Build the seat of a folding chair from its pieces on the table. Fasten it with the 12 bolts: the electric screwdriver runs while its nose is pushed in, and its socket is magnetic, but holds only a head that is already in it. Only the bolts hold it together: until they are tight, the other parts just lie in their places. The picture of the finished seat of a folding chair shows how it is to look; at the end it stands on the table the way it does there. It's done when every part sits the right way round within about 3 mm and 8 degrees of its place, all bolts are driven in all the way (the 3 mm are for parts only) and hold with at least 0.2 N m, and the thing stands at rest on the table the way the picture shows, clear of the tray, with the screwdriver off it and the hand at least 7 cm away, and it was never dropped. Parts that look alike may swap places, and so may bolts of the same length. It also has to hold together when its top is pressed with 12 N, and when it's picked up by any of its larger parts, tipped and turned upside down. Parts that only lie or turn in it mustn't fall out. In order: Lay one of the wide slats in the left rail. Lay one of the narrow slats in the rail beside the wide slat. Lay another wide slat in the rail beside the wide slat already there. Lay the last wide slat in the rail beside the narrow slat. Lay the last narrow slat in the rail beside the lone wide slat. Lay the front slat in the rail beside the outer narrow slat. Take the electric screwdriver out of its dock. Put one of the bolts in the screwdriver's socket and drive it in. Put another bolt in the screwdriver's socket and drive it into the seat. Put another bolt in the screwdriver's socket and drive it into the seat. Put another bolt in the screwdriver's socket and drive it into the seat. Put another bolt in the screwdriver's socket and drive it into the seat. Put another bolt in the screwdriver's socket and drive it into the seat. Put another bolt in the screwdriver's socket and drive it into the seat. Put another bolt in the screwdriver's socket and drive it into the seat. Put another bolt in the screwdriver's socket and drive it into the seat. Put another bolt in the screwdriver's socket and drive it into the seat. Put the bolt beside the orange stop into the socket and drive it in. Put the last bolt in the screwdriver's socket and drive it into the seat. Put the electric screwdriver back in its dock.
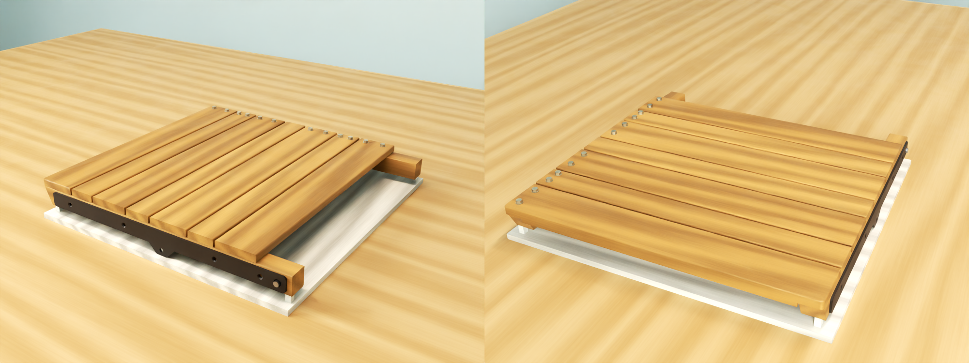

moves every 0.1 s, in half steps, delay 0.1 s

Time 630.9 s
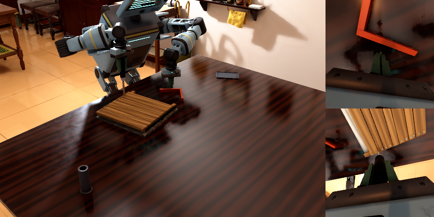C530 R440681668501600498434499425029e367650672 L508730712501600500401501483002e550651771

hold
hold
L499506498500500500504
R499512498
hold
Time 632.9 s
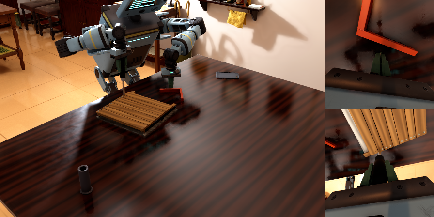C530 R440682668501600498434499425029e367651672 L508730712501600500401501483002e550651771

hold
hold
hold
hold
hold
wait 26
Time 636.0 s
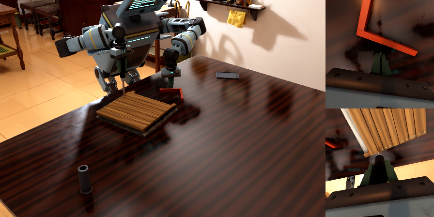C530 R440682668501600498434499425029e367651672 L508730712501600500401501483002e550651771

hold
hold
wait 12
R499508498 L499502498
R499504498 L497496499
R499496498 L497486499
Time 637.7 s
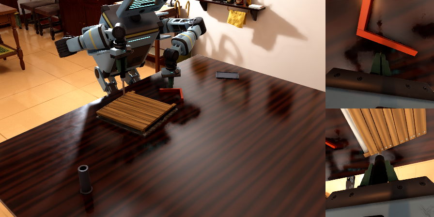C530 R440682668501600499434500425029e367651672 L508730712501600500401501483002e550651771

R500486500 L500474500498502501500
R508474505 L503466498492506505500
R519460511 L505460497483514514500
R537460521 L507464500473520520500
R554464527 L510470501464526526500
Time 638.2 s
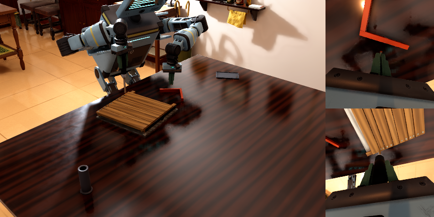C530 R443675670501600499433500425029e370648672 L508722711494599490401493491002e554649776

R561468532 L510474501458530527500
R562474533e561470498 L512476500452532529500
R563478535 L512476497448532527500
R566480538 L512474497444532524500
R567480537 L512476497444528520500e530558583
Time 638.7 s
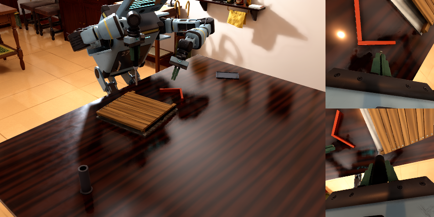C530 R462668680500600499434500425029e390640671 L511714711460579453409473531002e571662803

R568480535 L512478500444524520500
R567482533 L510480501444522517500
R563486531 L511484502447518513500
R561488532 L511486502447514513500
R562488533e562480522 L509486499447512513500
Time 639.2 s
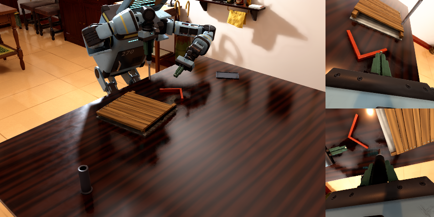C530 R479664689500600499433500425029e408635675 L515709711440542431421485559002e573681821

R566488536 L505486497450510511500
R574486537 L495490489459508507500
R580486539 L486492483470504505500
R581488540 L479496478483502504500
R573492539 L480498480
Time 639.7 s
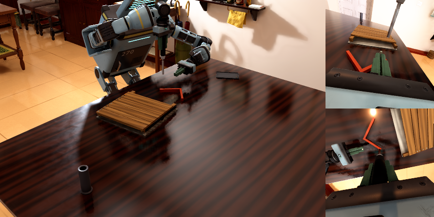C530 R498660698500600499433500425029e424631682 L514706708435515426425500566002e568699824

R555498529 L486500485
R534504519 L492500491
R515508509
R505506504
hold
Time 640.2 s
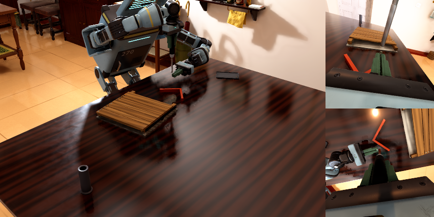C530 R508661704501600499433500425029e437630689 L511706705434514426425501566002e567701820

hold
R500500500
hold
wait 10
L498500497
L495500496
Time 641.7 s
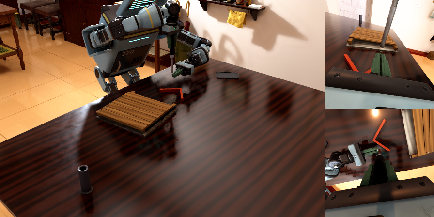C530 R508662704501600499434500425029e437631689 L511706705434514426425501566002e567700820

L494500494
L494498494
L496498493
L496498493
L494498494
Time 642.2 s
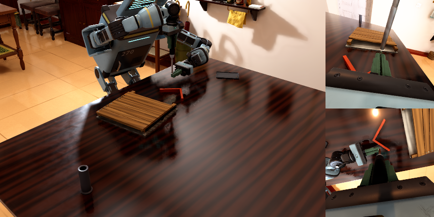C530 R508662704501600499433500425029e437631689 L510706703434514426425501566002e567700819

L495496496
L498494497
L499494498
L498496501
L498496501
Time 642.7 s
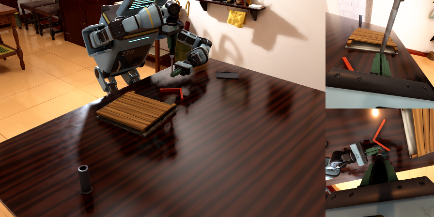C530 R508662704501600499434500425029e437631689 L509705702434514426425501566002e567700817

L500494500
L500490500
L498484501
L498478501
hold
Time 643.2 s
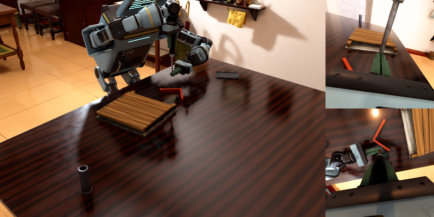C530 R508661704501600499434500425029e437630690 L509703703434515426425501566002e568697817

L499488498
hold
hold
L500498500
L501500502
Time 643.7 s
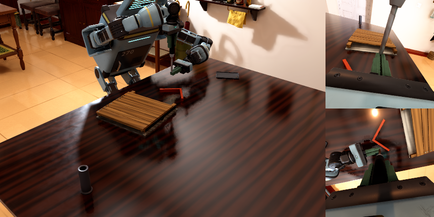C530 R508661704500600498434499425029e437630690 L509702703434515426425501566002e568697817

L500500500
L500500500
hold
hold
hold
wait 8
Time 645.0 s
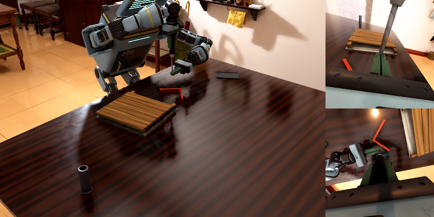C530 R508661704501600499434499425029e437630690 L509702703434514426425501566002e568697817

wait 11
L500498500498500501515
L500498500498500501507
hold
hold
L501498502
R498500501 L504498507
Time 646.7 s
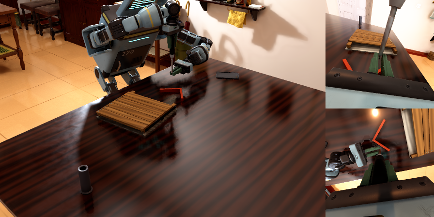C530 R508661704501600499434499425029e437631689 L509702703434514426425501566010e568698817

L513498513504500502500
R497498499 L523498521510498505500
R494494494 L535500525519494511500
R491492487 L545506528533492517500e518458531
R485492474 L551508527543490522500
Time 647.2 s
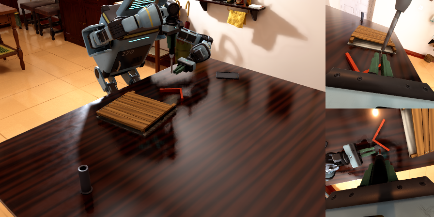C530 R508661703501600499434500425029e436631689 L515702707435518426424489564008e570695822

R476494459 L555506522552486526500
R465496446 L558508520557482529500
R453498435e452502469 L562508522559480528500
R444500429 L562510522558478527500
R434502431 L558508520554476524500
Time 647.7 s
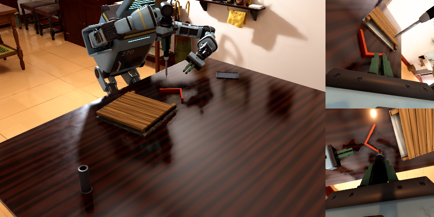C530 R497660688501600499433500425029e425632682 L532704714440541431426440529008e574677829

R424506438 L555510519551474524500
R419508445 L559508521554470524500
R419512457 L560508523554466524500
R420510469 L560508523553464523500
R419510479e421510485 L562510522554462520500e501460497
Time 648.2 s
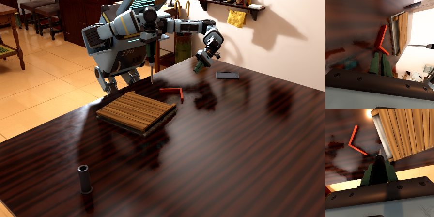C530 R476663674501600499434500425029e404637673 L548707720447560440442423474008e575668830

R416510488 L560508523552458518500
R413514495 L560508523550456518500
R411518496 L561508525547454517500
R415518498 L561508525546454515500
R423520500 L559508524545454514500
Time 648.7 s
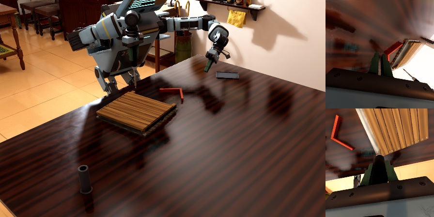C530 R454667672501600499433500425029e385641671 L563708726457575450473437428008e575661830

R439522502 L557510525541452512500
R462524501 L558510527540450510500e496472491
R482522502 L559512528542446509500
R494516502 L560512526539444505500
R500510500 L561518527537444505500
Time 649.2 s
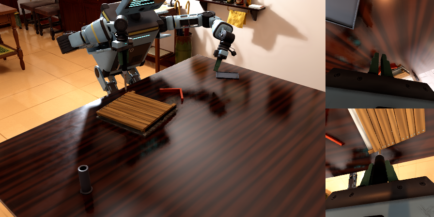C530 R443674672501600499434500425029e371645672 L579711734469588465519470407008e574654827

L557512525533446503500
R500498500 L556512523532444501500
L557510525531442499500
L560510526529440498500e493482474
Re503504501 L562512526528438496500
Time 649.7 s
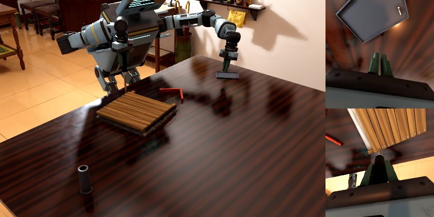C530 R443674672501600499433500425029e370646672 L595715740482596480566497425008e573651822

L563512523526438493500e496502469
Re498494501 L565510522524438489500
L559520524522442490500e496510469
L548522519517452489500
L535534518512464492500
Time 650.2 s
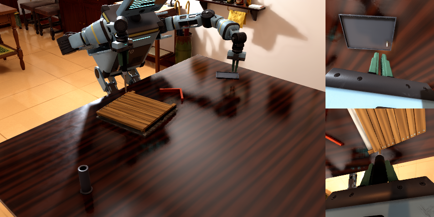C530 R443674672501600499434500425029e371646672 L611719747496600496596503473008e572650814

L523528509507480496500
L509530506503492498500
L501520502
L501512502
L500504500500500500500
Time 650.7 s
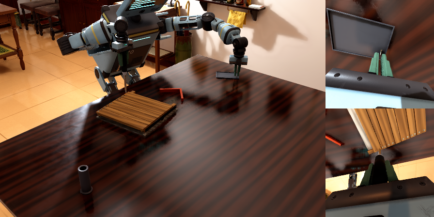C530 R443674672501600499434500425029e371647672 L615726749499600501599501486008e572654810

hold
hold
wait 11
R500500500
R501504502
R503508501
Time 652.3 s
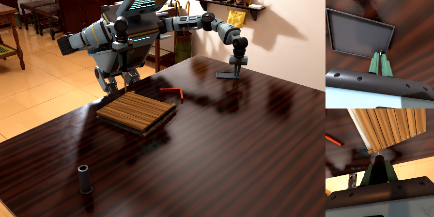C530 R443675672501600499434500425029e371647672 L615726749499600501599501486008e572654810

R503510501
R501510502
R501508502
R500504500
R500502500
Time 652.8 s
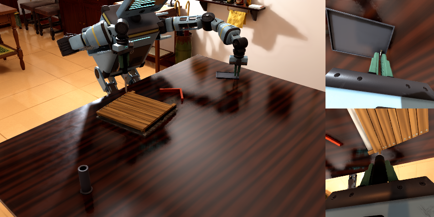C530 R443677672501600499434500425029e371648672 L615726749499600501599501486008e572654810

hold
R500500500
R500500500
R500502500
hold
R500500500
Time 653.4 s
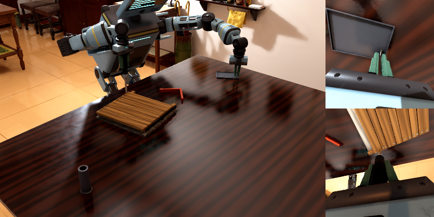C530 R443678672501600499434500425029e371649672 L615726749499600501599501486008e572654810

R500502500
hold
hold
R501500502
R501502502
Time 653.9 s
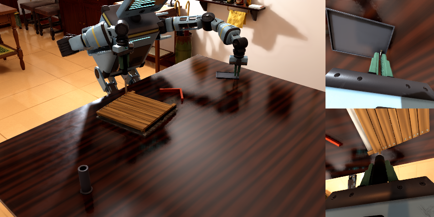C530 R443679672501600499433500425029e370649672 L615726749499600501599501486008e572654810

hold
R500500500
R500502500
hold
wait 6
Re532582479
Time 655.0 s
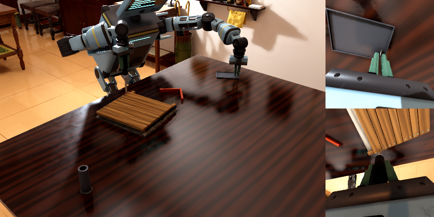C530 R443679672501600499434500425029e370649672 L615726749499600501599501486008e572654810

Le500498500
R499500498
hold
R498506501
R500506500
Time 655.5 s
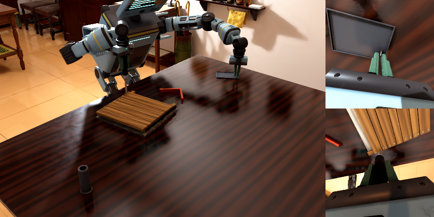C530 R443680672501600499433500425029e374658670 L615726749499600501599501486008e572654810

hold
hold
hold
hold
hold
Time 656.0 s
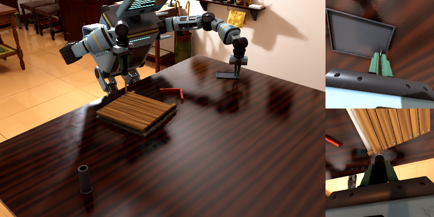C530 R443680672501600499433500425029e374658670 L615726749499600501599501486008e572654810

Re508518497
R500506500
R502508499
R500508500
R500506500
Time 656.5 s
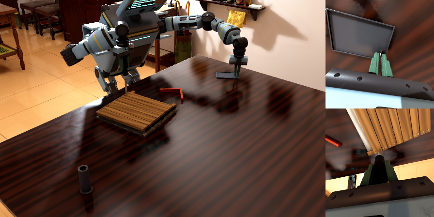C530 R443680672500600499433499425029e375660669 L615726749499600501599501486008e572653810

hold
R500506500
R500508500
hold
hold
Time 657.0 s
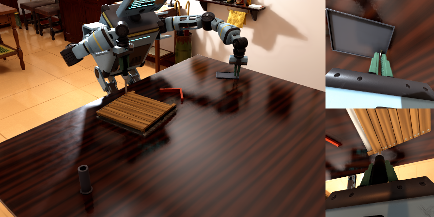C530 R443681672501600499433499425029e375660669 L615726749499600501599501486008e572653810

hold
R502508499
hold
hold
hold
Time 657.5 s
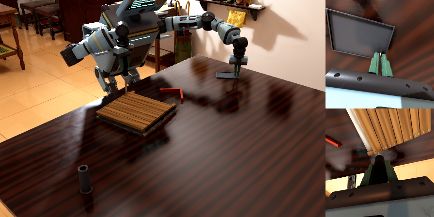C530 R443681672500600499433499425029e375660669 L615726749499600501599501486008e572653810

R500508500
hold
L500504500500498500500
L502506499500496500500
L501510497500496500500
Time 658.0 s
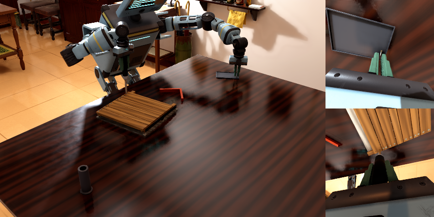C530 R443681672500600499433499425029e375661669 L616726749499600501599501488008e572654810

L501510497500496500500
R500508500 L499510498
L500510500500498500500
L500508500
L502506499
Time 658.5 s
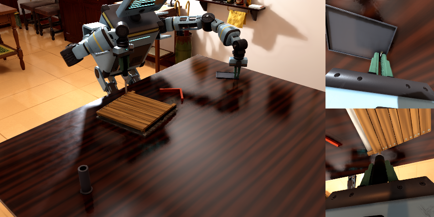C530 R443681673501600499433499425029e375661669 L615729749499600501600501490008e572655809

R499508498 L502506499
L500506500
R502508499
L500504500
hold
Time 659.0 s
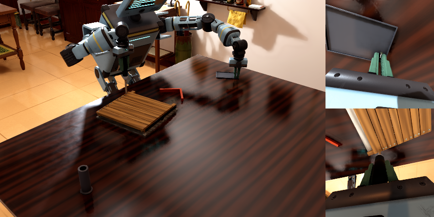C530 R443681672501600499433499425029e374661669 L615730749499600500600501490008e572655809

hold
hold
R500508500
hold
hold
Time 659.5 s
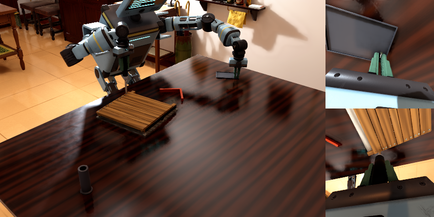C530 R443681672501600499433499425029e375661669 L615730749499600500600501490008e572655809

R502508499 Le508538512
L502504499500500500497
L503504501
hold
R499508498
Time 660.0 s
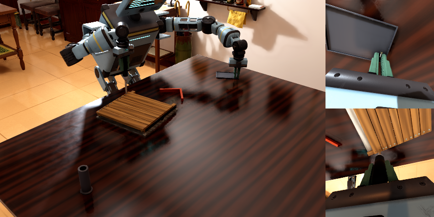C530 R443682672501600499433499425029e374660669 L615730749500600500600500490008e573660811

hold
R502508499 L501504502501500502497
hold
hold
L500504500502500499504
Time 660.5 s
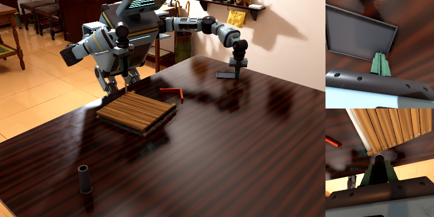C530 R443682672500600499433499425029e374660669 L616730749499600500600501490002e573660811

hold
R500508500 L500504500500500500500
hold
hold
hold
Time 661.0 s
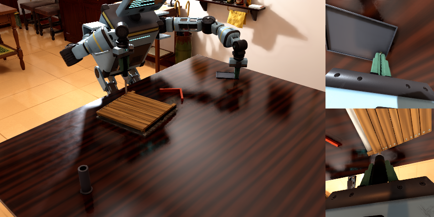C530 R443682672501600499433499425029e374660669 L615730749499600500600501490002e573660811

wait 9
R500506500 L500502500
R500500500e497492502 L500496500
R500488500e497480502 L500484500500502500500
R501476502e498468504 L498470497498504501500
R510460508e508458502 L488466496497514502500e502490513
R523446514e521442503 L476460489492526505500
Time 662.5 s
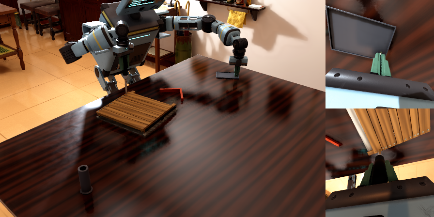C530 R444678673501600499433500425029e373657670 L615725748499600500599501488002e573657811

R537448521e534436504 L462478489487540509500
R552442526e543424510 L451480477480552510500
R560446530e554432513 L446488476478558510500e505500526
R564450532 L445492481479560509500
R566456531 L445488481476560506500
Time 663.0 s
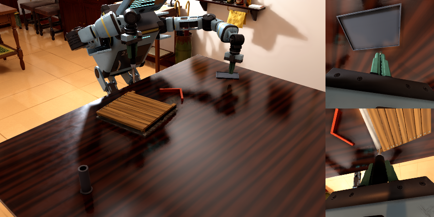C530 R456664679500600499433500425029e383640672 L603720744489599487584503446002e574657818

R569462529 L442490480472560504500
R570468531 L441492479469560504500
R572470534e572468520 L440490477468560502500
R577478538 L441490479466558499500
R583488544 L442490480466556496500
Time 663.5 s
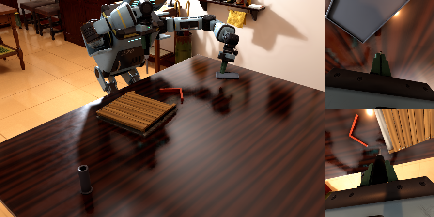C530 R475655688500600499433500425029e403631675 L587717738475592471542484411002e575660825

R586502544 L443492482465554494500
R588512540 L444488479462554493500
R586520537 L443486478458554491500
R582522535 L438488478457554490500
R566520528 L439490480456550488500
